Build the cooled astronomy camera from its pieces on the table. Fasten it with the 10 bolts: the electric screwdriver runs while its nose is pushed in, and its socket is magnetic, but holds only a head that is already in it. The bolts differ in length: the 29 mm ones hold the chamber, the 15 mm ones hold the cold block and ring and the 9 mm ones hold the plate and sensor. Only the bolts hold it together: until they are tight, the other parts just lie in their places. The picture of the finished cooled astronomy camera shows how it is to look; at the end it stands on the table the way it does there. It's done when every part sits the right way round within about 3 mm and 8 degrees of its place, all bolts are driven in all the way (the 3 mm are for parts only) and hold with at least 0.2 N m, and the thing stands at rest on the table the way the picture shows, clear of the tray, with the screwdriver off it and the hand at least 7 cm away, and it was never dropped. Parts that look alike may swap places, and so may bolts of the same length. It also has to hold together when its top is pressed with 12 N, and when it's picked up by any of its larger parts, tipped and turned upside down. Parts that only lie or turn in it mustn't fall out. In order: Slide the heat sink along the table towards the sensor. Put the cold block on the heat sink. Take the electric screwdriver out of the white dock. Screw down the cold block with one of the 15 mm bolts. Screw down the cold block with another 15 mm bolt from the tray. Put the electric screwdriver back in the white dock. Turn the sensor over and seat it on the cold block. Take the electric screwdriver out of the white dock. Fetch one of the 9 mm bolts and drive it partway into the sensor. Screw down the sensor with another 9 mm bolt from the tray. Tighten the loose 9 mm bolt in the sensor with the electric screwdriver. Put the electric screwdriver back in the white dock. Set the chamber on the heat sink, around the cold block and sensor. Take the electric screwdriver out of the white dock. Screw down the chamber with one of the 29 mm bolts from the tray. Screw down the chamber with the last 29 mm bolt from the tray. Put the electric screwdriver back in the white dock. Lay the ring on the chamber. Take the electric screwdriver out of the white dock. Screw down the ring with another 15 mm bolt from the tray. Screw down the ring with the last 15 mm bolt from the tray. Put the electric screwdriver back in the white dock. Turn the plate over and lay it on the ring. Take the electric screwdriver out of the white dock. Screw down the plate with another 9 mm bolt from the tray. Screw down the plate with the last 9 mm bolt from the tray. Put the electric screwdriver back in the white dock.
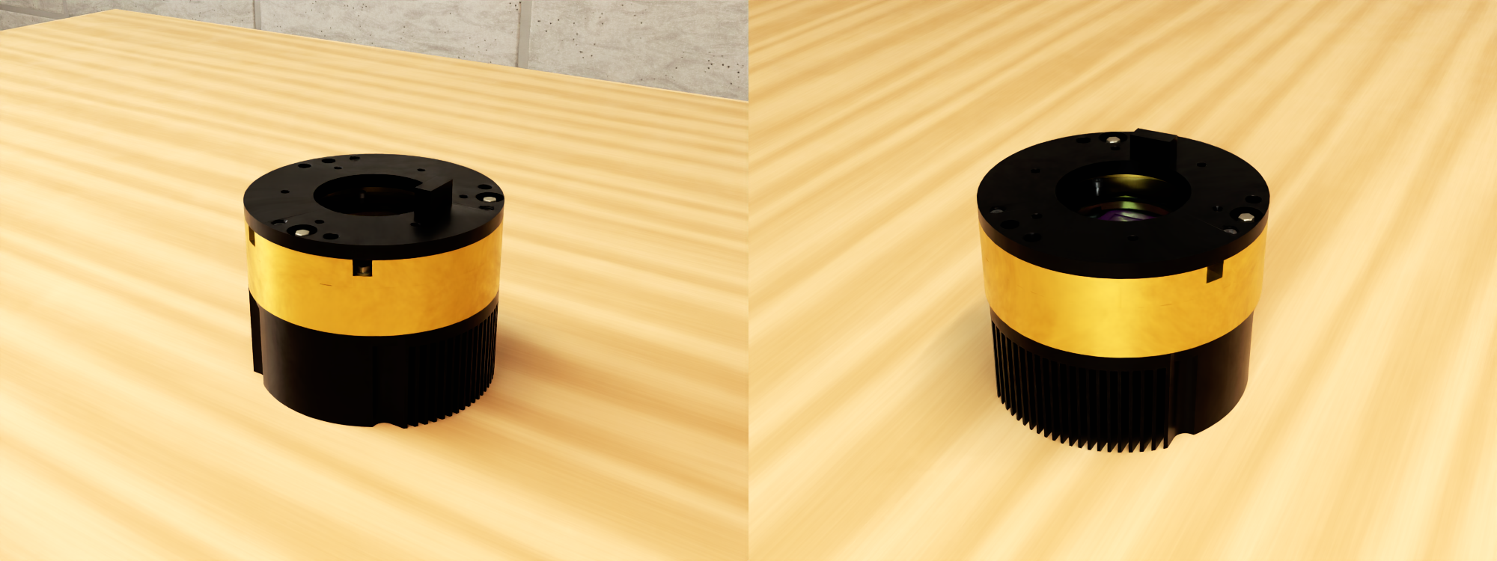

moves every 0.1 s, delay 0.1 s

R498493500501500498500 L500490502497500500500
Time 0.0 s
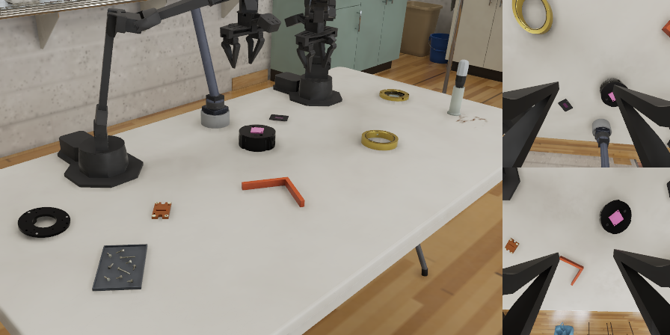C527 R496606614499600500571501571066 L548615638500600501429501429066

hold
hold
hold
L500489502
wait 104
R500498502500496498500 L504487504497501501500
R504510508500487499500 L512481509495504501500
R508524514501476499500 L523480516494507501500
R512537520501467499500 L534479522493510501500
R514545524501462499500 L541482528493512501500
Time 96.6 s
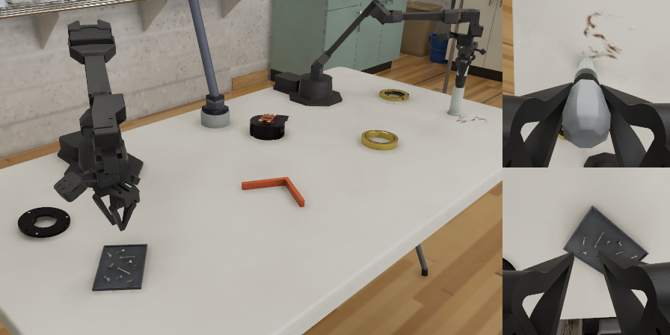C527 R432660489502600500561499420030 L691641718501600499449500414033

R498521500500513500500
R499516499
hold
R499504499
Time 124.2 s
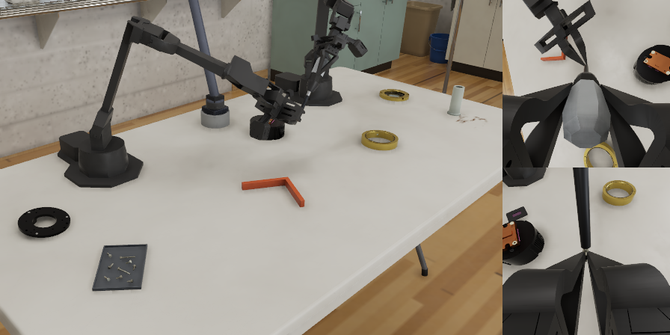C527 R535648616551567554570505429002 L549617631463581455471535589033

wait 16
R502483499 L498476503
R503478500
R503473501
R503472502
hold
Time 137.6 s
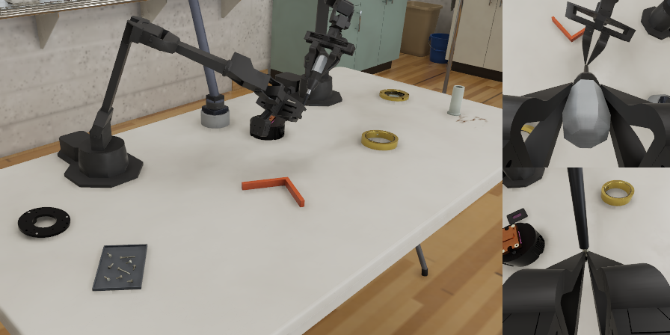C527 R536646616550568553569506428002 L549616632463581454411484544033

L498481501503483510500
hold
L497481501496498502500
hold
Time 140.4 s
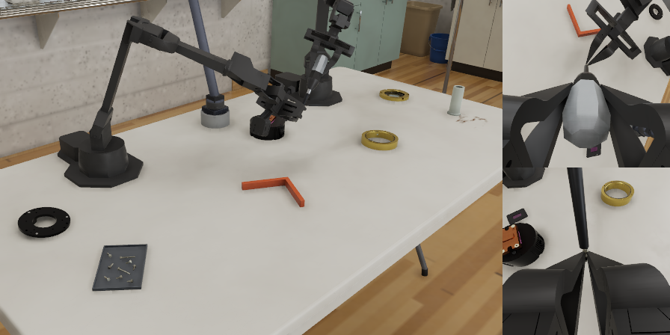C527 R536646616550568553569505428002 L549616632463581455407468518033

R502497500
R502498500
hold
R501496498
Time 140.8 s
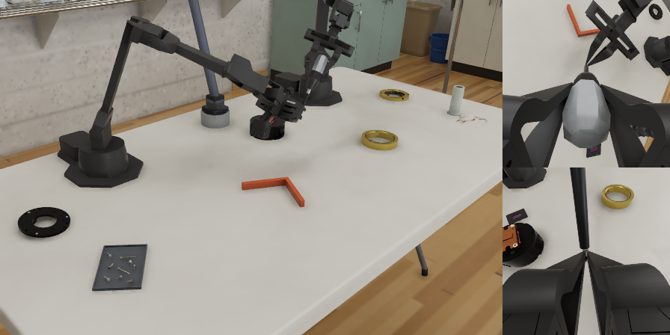C527 R536647616552566554570503429002 L549616632463581455407468518033

hold
hold
hold
hold
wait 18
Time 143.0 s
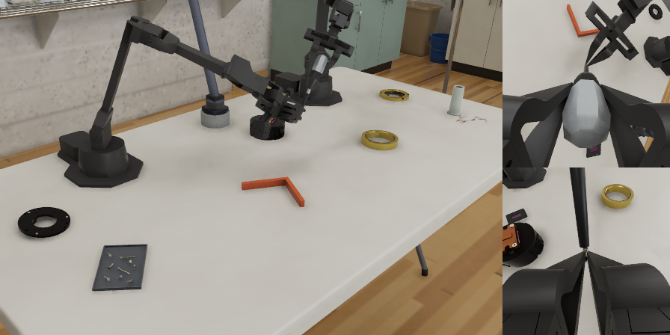C527 R536647616552566554570504429002 L549615632463581454407468518033

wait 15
R502488499
R501478501 L498482501
R501473502
R502471502
hold
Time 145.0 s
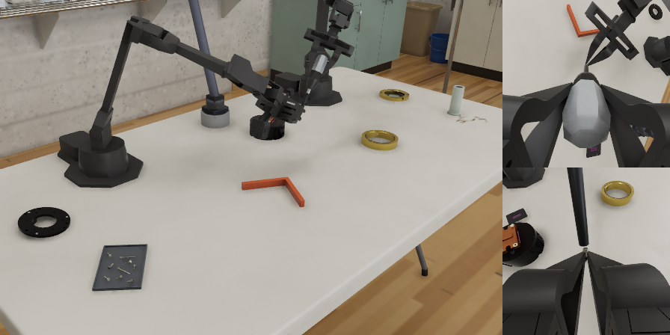C527 R536647616551567554569506428002 L548615632463581454407468518033

hold
hold
hold
R502474502
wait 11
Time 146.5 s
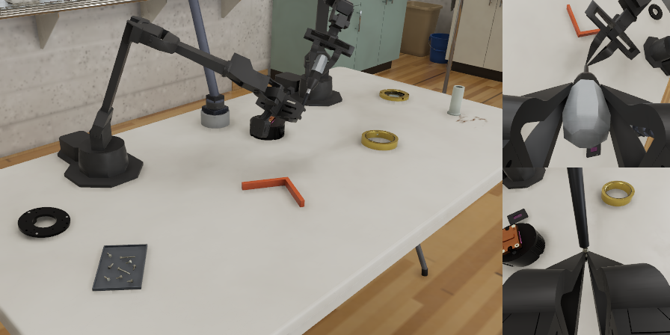C527 R536647616550568554569506428002 L548615632463581454407468518033

hold
hold
hold
hold
R500477502
R500479503
hold
R500479502
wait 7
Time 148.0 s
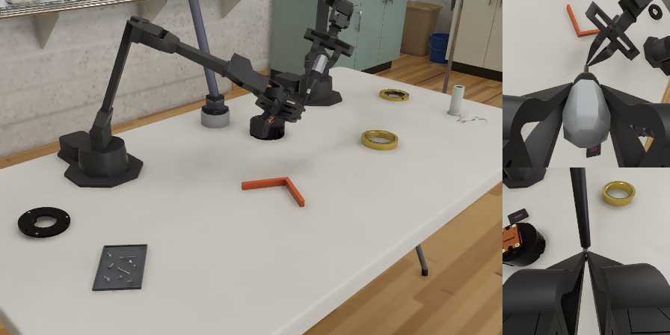C527 R535647616550568554569506428002 L548615632463581454407468518033

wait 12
R502476502
R504471502
R505468503
R505467503
L498482501494504498500
R504470504 L498482501489514492500
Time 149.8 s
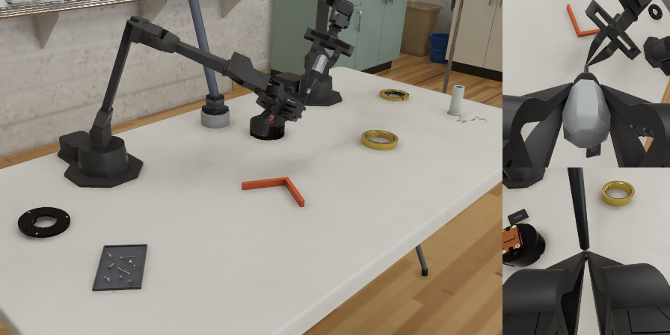C527 R536646616550568553569506428002 L548615632463581454407468518033

L498483501484525486500
L498482501480532482500
L498482501479535480500
L497482501479535480500
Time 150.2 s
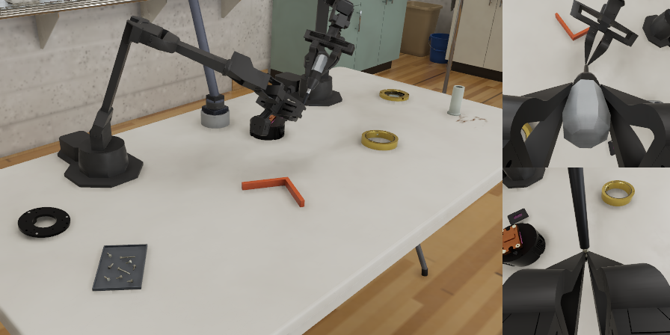C527 R536646616550569553569506428002 L549615632463581454412486546033

L497482501479535480500
L497482501479535480500
L497482502479536480500
L497482502479536480500
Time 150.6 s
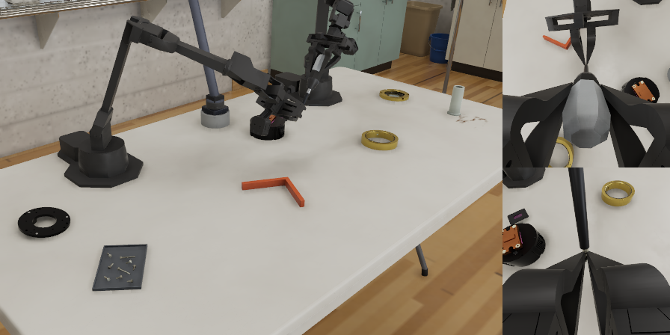C527 R536646616550569553569506428002 L549615632463581454438515577033

L497482502481531483500
L497482502486521489500
hold
hold
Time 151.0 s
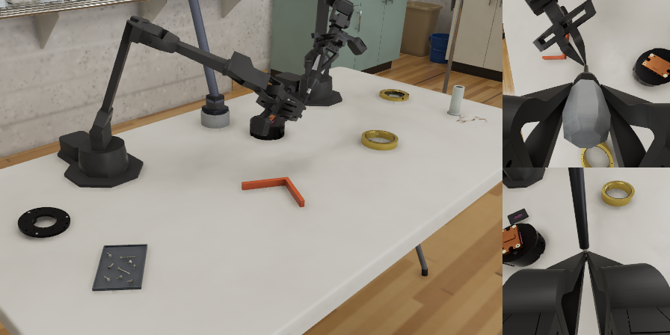C527 R536646616550569553569506428002 L549615632463581454469536588033

hold
hold
hold
hold
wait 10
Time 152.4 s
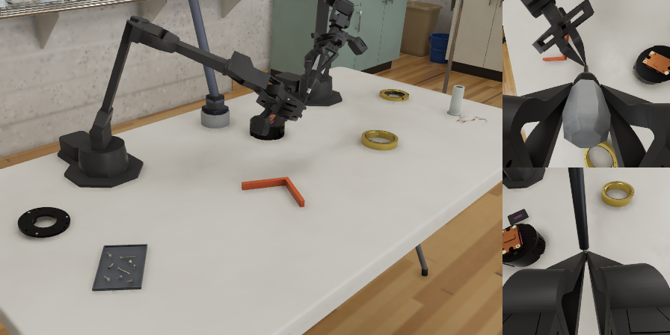C527 R536646616550568553569506428002 L549615632463581454471537588033

hold
hold
hold
hold
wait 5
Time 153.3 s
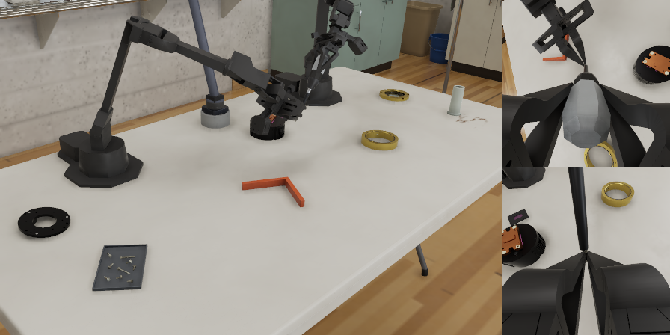C527 R536645616550568553569506428002 L549615632463581454471537588033

R503474504
R503479505
R503482505 L497483502497496503500
L497483502502486509500
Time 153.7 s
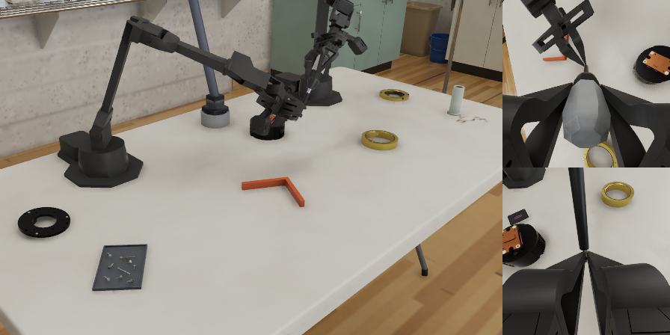C527 R536645616550568553570505428002 L549615632463581454471537588033

L496483502507475516500
L497483502511469520500
L497483502512466521500
L497484502512465521500
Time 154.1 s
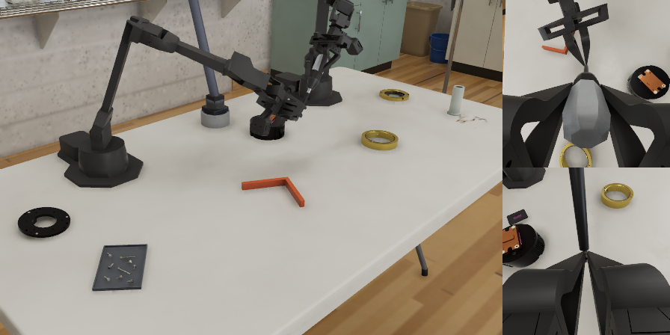C527 R536645616551568553569505428002 L549615632463581454443520580033

L497484501512465521500
L497484501512465521500
L497484501512465521500
L497484501512465521500
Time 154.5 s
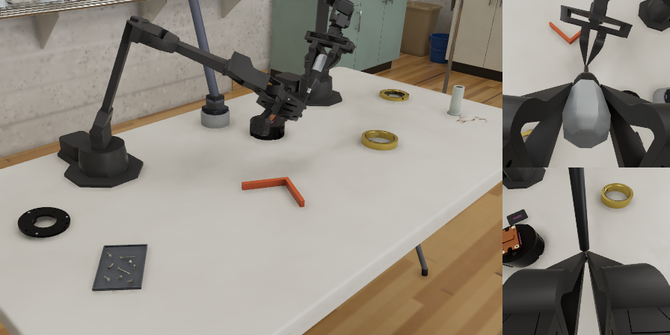C527 R536646616551568553569505428002 L549615632463581454415490551033

L497483501510470519500
L497483501506480513500
hold
hold
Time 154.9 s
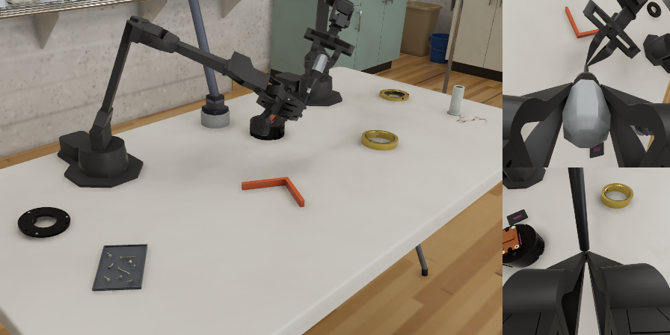C527 R536645616551568553569505428002 L549615632463581454407469520033

L497484501496499501500
hold
hold
hold
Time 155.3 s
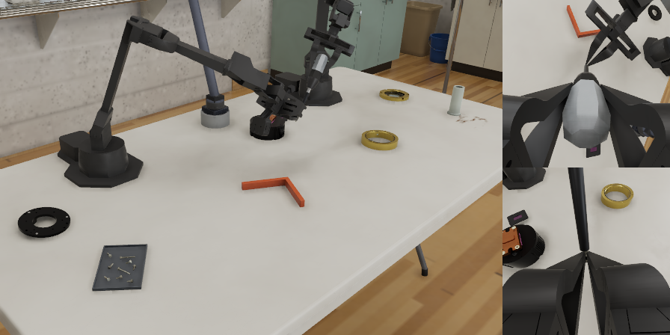C527 R536645616551568554569505428002 L549615632463581454407468518033

hold
L497484501
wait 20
R502483503
R503483501
L498484501494504498500
R503484500 L498484501492508496500
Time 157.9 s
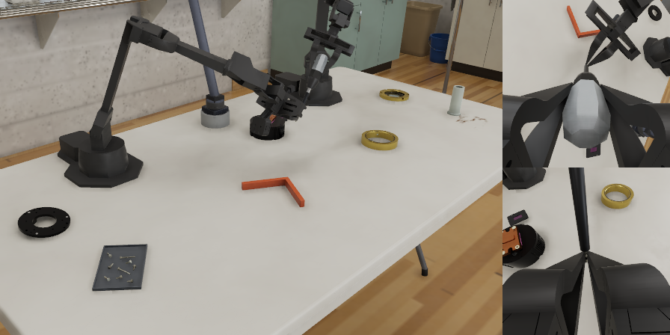C527 R536645616551567554570505428002 L549615632463581454407468518033

L498484501492509495500
hold
hold
hold
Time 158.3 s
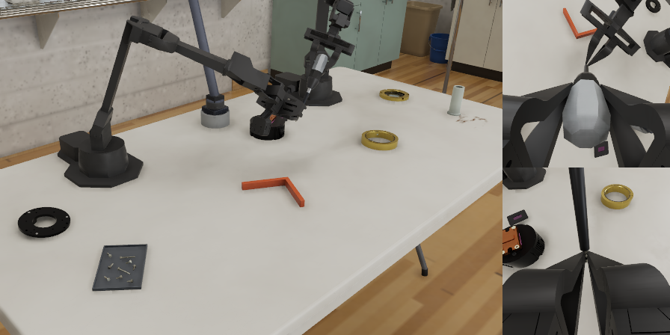C527 R536645616551567554570504428002 L549615632463581454407473526033

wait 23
R504485504
R506486506 L497484501495503499500
L497484501490512494500
L497484501485523488500
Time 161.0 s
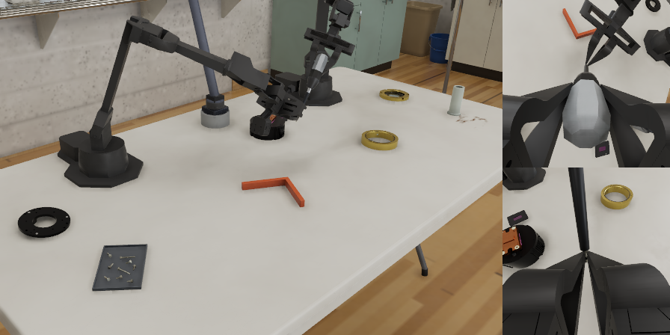C527 R537645616551567554569505428002 L549615632463581454408474528033

R506486506 L497484501482531483500
L497484501480534481500
L497484502480535481500
L496484502479535481500
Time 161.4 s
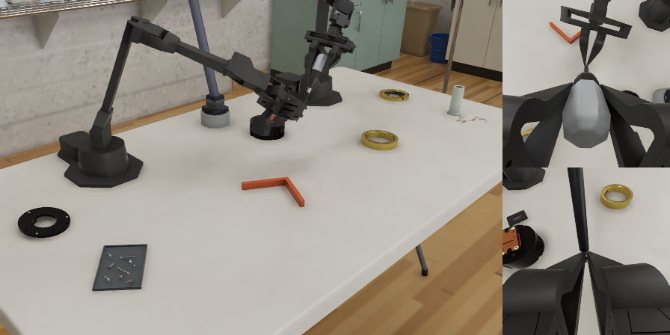C527 R537645616551567554569505428002 L549615632463581454420498560033

L497484502479535481500
L497484502480535480500
L497484502480535480500
L497484502480533481500
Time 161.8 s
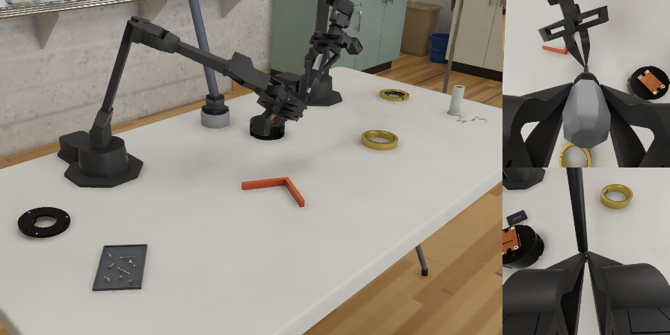C527 R537646616551567553569505428002 L549615632463581454452526584033

L497484502484524487500
hold
L497484502494505498500
hold
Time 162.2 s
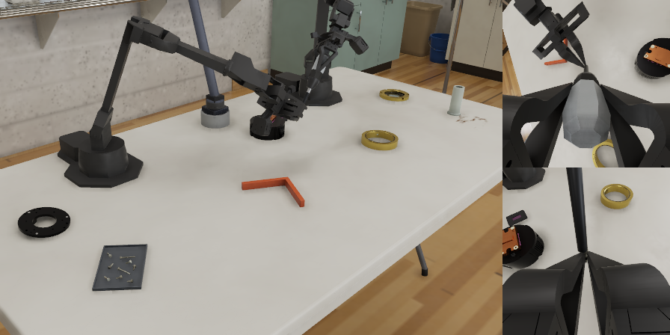C527 R537646616551567553569504428002 L549615632463581454479541589033

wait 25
R503484505
R499482503
R496479501
R495479500
R496477500501500496500 L497484502
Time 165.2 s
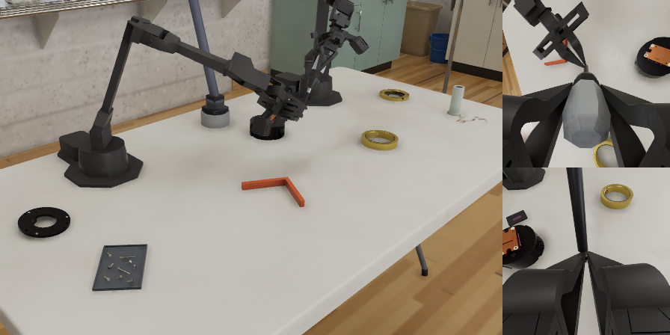C527 R537646616551567554569505428002 L549615632463581454480541589033

hold
hold
hold
hold
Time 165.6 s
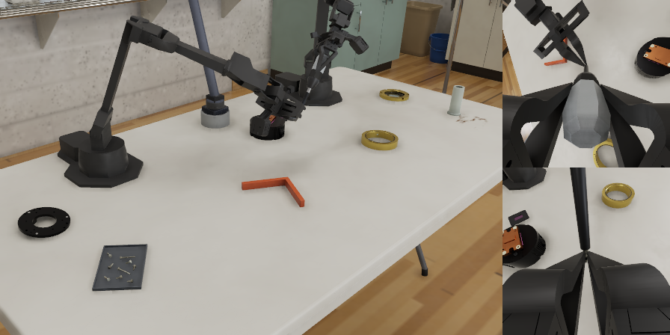C527 R536646616551567554569506428002 L549615632463581454480541589033

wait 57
R500477500
R502473502
R504469503
hold
L498484502497498502500
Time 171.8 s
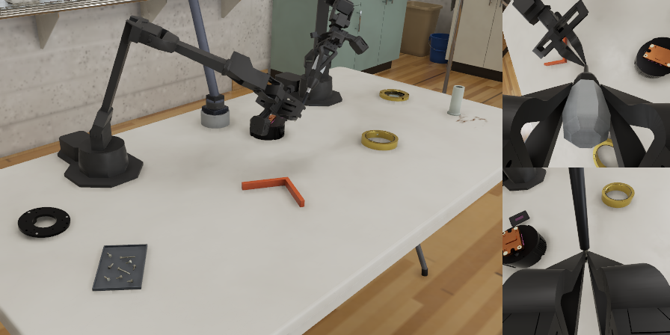C527 R536645616550568554569506428002 L549615632463581454480541589033

R504471504 L498484502501488508500
L497484501506477514500
L497484501510469519500
L497484501512466521500
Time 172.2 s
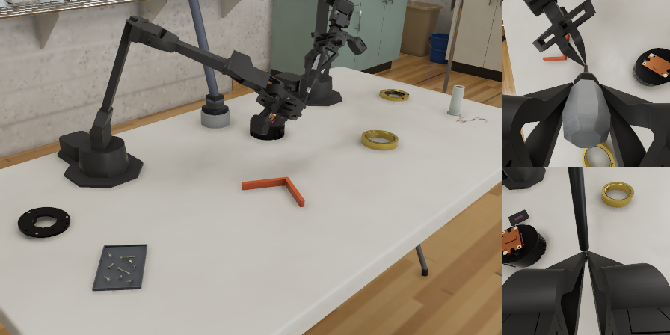C527 R536645616550568553569506428002 L549615632463581454463533587033

L497484501512465521500
L497484501512465521500
L498484501512465521500
L498484501512466521500
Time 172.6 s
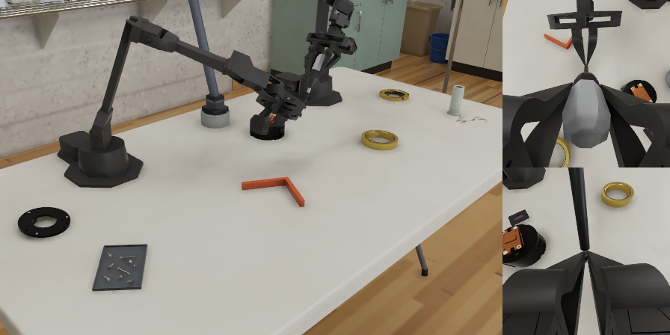C527 R536645616550568553569506428002 L549615632463581454427505568033

L498485501512465521500
L498485501511468520500
L498485501507477514500
hold
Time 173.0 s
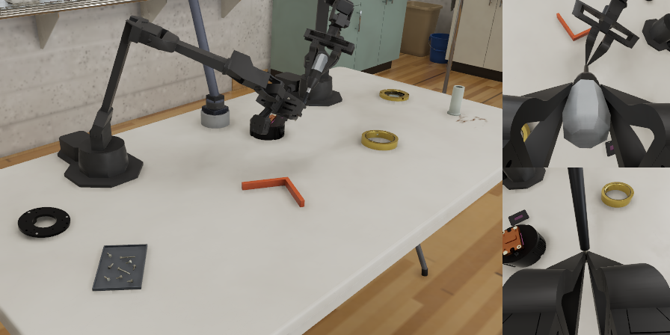C527 R536645616550568553569506428002 L549615632463581454409478534033

hold
hold
hold
hold
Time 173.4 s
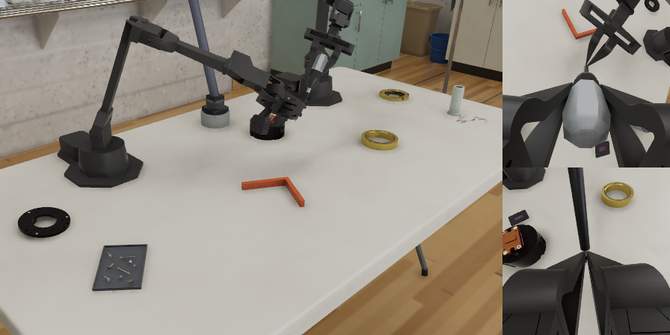C527 R536645616550568553569506428002 L549615632463581454408473527033

hold
hold
hold
hold
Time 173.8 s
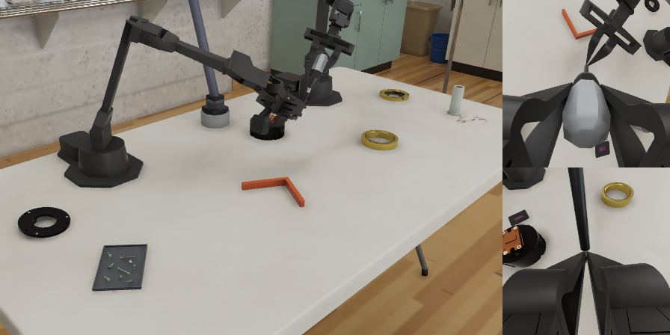C527 R536645616550568553569506428002 L549615632463581454408473527033

hold
R503472505
hold
hold
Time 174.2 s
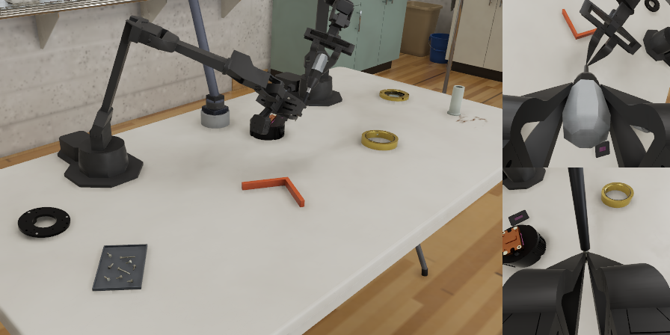C527 R536645616550568553569506428002 L549615632463581454408473527033

hold
hold
hold
hold
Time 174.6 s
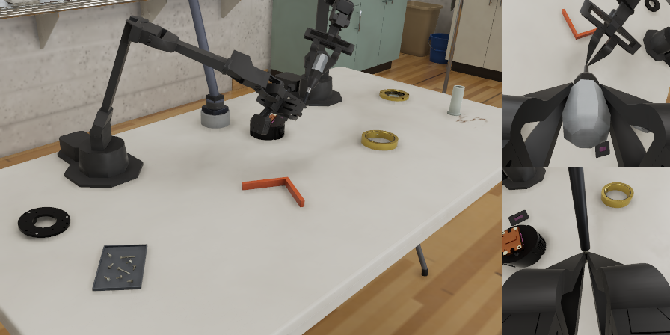C527 R536645616550568553569506428002 L549615632463581454408473527033

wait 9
R503477503
R503482500
R503484499 L498485501495503499500
R503485499 L497485501493508496500
L497485501492509496500
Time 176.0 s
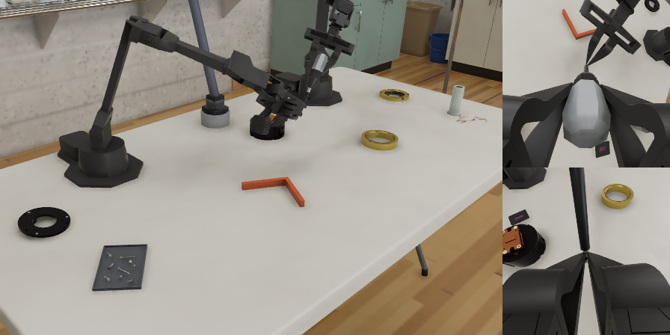C527 R536645616550568554570505429002 L549615632463581454408474528033

hold
L497485501495503499500
hold
hold
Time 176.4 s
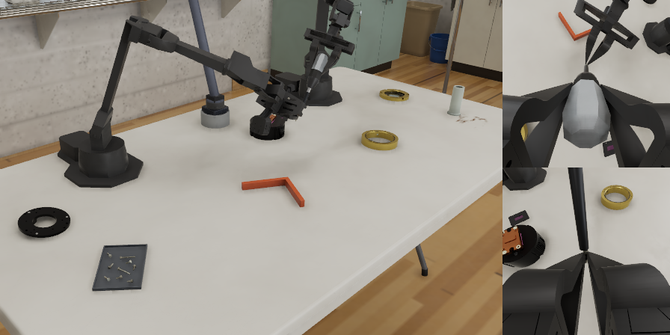C527 R536644616551567554570505429002 L549615632463581454409479535033

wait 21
R502488501
R501495499500500498500
R501502498499500499500
R504503495
R507503492499499499500
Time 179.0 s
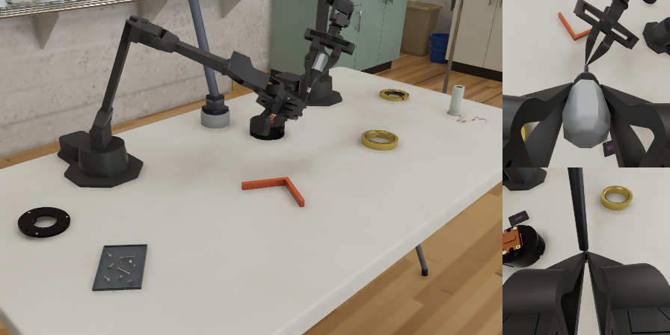C527 R536645616551567554570504429002 L549615632463581454409479535033

R511499488
R514494487
R513492488500500498500
R510492490
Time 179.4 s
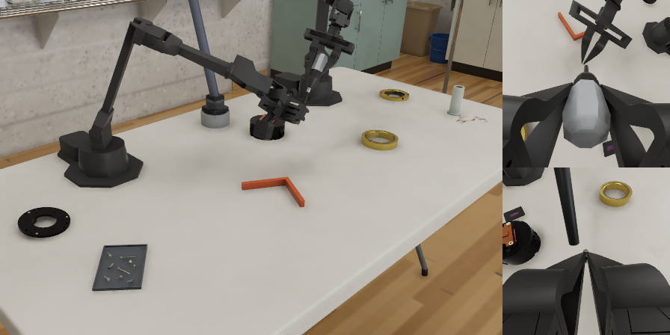C527 R538647613550568554570504429002 L548615632463581454409479535033

R507492494
hold
hold
hold
